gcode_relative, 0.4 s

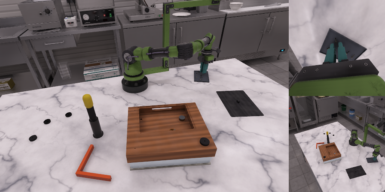R 0 481 29, 0 -2 -100, 97 23 0, 13. Camera 941 -127 592, -80 16 -58, 23 97 -5

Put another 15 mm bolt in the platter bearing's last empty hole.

G91 G1 X-0.5 Y0.4 Z-1.9 A0.0 B0.0 C-0.5 S13.1
